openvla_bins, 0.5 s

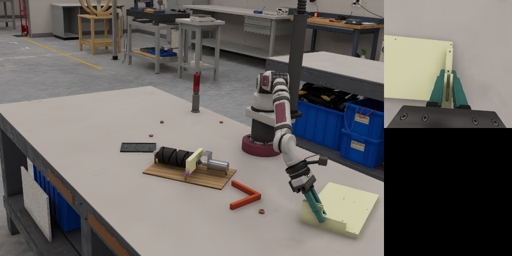R 385 263 1335, 45 89 -3, -53 24 -81, 15. Camera 699, 4 -95 -32

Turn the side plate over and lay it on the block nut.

132 110 153 122 134 133 0
